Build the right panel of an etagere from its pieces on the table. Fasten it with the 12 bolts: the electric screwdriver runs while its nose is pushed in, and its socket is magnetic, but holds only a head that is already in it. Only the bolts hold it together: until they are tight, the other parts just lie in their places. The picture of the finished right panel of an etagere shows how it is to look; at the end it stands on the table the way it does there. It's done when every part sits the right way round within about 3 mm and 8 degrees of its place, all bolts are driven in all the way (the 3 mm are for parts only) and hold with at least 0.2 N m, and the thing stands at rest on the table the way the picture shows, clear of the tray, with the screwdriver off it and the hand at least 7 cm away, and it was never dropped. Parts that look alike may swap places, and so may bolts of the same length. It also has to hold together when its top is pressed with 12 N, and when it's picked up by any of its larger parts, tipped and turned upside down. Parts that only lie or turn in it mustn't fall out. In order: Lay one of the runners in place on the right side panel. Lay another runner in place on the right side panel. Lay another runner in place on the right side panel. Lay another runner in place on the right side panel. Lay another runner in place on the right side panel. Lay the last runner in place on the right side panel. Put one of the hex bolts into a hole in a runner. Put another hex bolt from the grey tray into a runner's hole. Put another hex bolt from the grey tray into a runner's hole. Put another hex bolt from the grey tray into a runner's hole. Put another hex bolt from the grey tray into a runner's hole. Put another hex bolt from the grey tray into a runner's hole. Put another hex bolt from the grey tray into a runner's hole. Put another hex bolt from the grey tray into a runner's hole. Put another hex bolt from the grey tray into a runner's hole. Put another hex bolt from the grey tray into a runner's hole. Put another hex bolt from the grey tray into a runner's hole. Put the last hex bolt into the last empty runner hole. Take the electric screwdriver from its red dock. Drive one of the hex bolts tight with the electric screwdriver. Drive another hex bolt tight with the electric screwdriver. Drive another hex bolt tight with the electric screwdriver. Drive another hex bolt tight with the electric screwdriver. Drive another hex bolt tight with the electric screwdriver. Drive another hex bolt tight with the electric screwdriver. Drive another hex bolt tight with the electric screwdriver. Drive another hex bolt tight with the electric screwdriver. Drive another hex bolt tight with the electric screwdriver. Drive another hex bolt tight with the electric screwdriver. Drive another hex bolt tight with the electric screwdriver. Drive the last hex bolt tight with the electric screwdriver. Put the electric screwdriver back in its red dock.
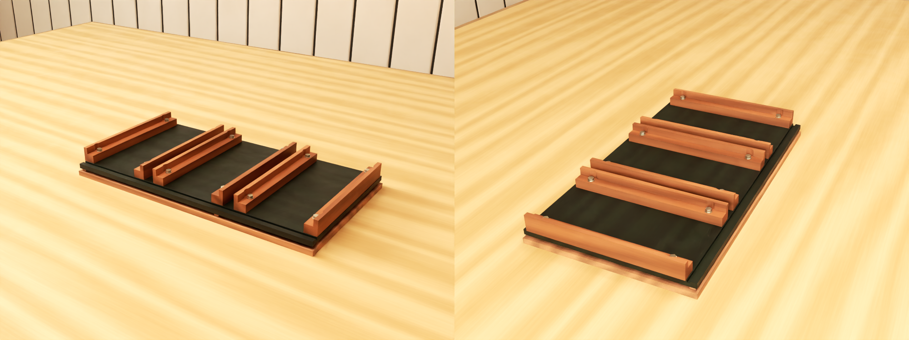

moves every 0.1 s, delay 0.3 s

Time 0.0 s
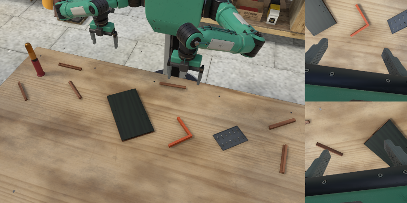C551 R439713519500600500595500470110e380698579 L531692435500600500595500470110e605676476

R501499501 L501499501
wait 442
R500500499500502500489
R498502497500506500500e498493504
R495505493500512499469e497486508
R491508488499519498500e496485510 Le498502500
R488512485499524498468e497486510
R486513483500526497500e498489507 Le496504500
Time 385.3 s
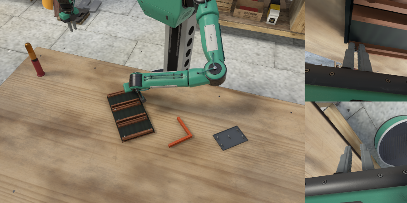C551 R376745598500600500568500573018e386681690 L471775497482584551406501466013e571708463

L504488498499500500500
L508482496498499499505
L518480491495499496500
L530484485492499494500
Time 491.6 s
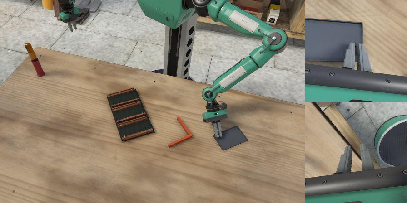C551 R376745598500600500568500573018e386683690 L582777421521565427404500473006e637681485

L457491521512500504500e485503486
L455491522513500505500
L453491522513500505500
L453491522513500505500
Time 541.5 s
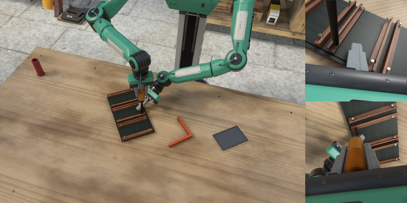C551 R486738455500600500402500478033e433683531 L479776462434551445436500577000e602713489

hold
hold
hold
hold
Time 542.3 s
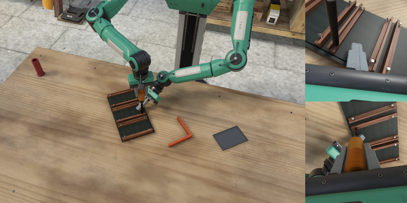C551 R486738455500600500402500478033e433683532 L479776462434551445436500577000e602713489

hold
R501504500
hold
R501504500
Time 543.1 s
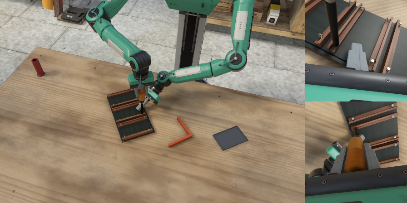C551 R486738455500600500402500478033e433683531 L479776462434551445436500577000e602713489

hold
R500505500
hold
hold
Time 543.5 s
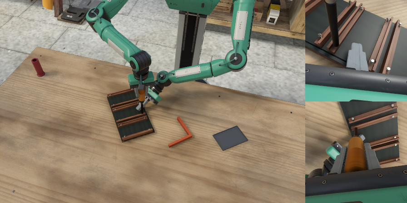C551 R486738455499600500402499478033e433683532 L479776462434551445436500577000e602713489

hold
hold
hold
hold
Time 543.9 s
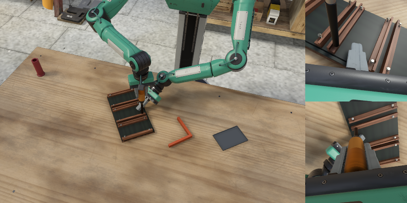C551 R486739455500600500402500478033e433683532 L479776462434551445436500577000e602713489

R501505500
hold
R500506500
R500505500
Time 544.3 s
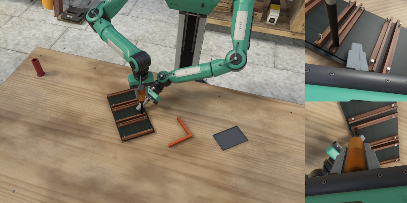C551 R486739455500600500402500478033e433683532 L479776462434551445436500577000e602713489

hold
hold
hold
R500505501
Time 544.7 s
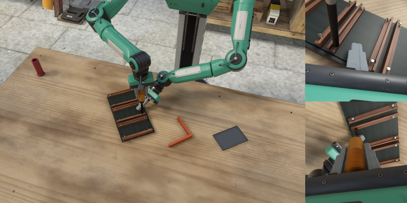C551 R486739455500600500402500478033e434684532 L479776462434551445436500577000e602713489

hold
hold
hold
hold
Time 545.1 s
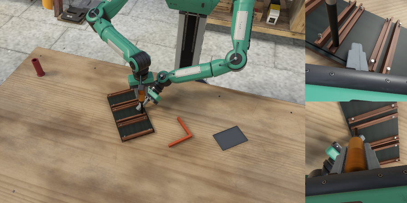C551 R486739455500600500402500478033e433684532 L479776462434551445436500577000e602713489

hold
hold
hold
hold
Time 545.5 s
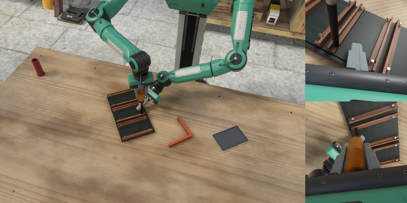C551 R486739455500600500402500478033e433684532 L479776462434551445436500577000e602713489

hold
hold
hold
hold
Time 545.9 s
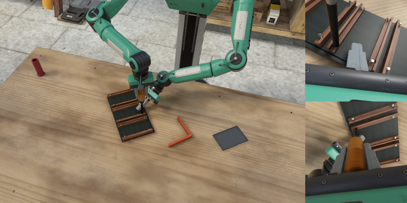C551 R486739455500600500402500478033e433684532 L479776462434551445436500577000e602713489

hold
hold
hold
hold
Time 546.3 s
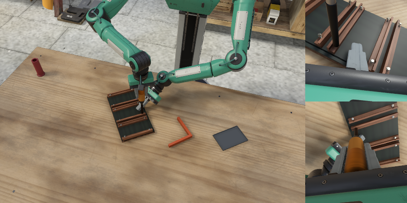C551 R486739455500600500402500478033e433684532 L479776462434551445436500577000e602713489

hold
hold
hold
hold
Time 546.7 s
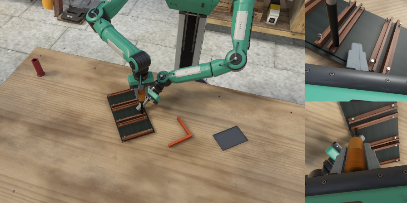C551 R486739455500600500402500478033e433684532 L479776462434551445436500577000e602713489

hold
hold
hold
hold
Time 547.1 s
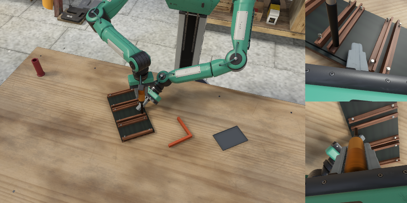C551 R486739455500600500402500478033e433684532 L479776462434551445436500577000e602713489

hold
hold
hold
hold
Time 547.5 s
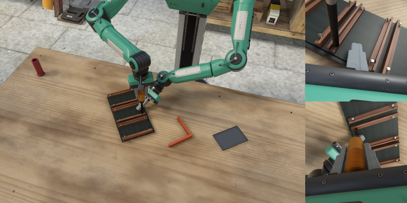C551 R486739455500600500402500478033e433684532 L479776462434551445436500577000e602713489

hold
hold
hold
hold
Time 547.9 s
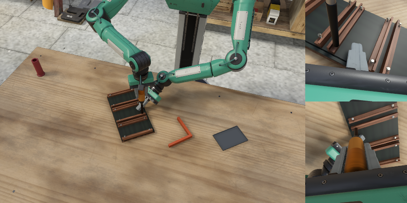C551 R486739455500600500402500478033e433684532 L479776462434551445436500577000e602713489

hold
hold
hold
hold
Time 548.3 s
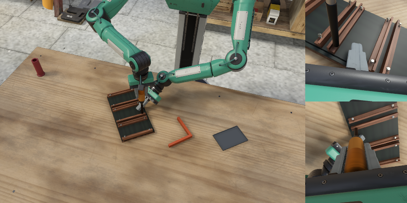C551 R486739455500600500402500478033e433684532 L479776462434551445436500577000e602713489

hold
hold
R500503500
R500500500
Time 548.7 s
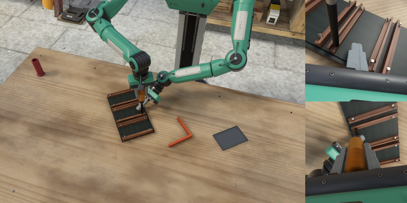C551 R486739455500600500402500478033e433684532 L479776462434551445436500577000e602713489

R500496500
R501491500
R502487497
R505483493
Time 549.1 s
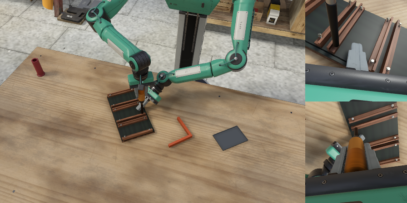C551 R486738455500600500402500478033e433683532 L479776462434551445436500577000e602713489

R507487488
R508493486
R506496490
hold
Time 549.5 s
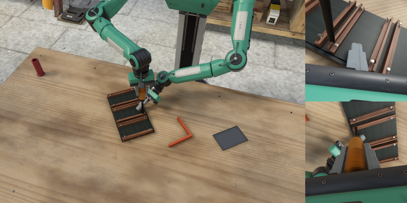C551 R487734453500600500402500478033e434681530 L479776462434551445436500577000e602713489

R500498500
hold
hold
hold
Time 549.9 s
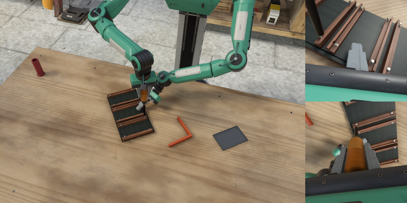C551 R489732450500600500402500478033e437680527 L479776462434551445436500577000e602713489

hold
hold
hold
hold
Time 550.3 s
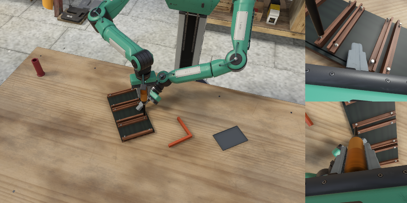C551 R489732450500600499402500478033e437680527 L479776462434551445436500577000e602713489

hold
hold
hold
hold
